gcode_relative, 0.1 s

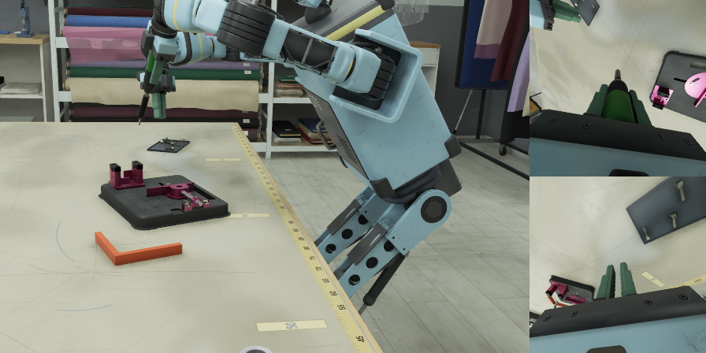R 534 -281 125, -4 34 -94, -65 -72 -23, 11. L 556 1 281, 23 -40 -89, -22 87 -45, 36. Base. Camera 567 1636 488, -18 -94 -28, -98 18 4

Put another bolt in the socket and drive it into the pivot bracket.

T1 G91 G1 X-5.9 Y-12.0 Z-12.4 A-2.8 B-2.1 C3.8 S10.6
T2 G91 G1 X9.3 Y19.6 Z0.1 A2.8 B2.3 C1.3 S0.0
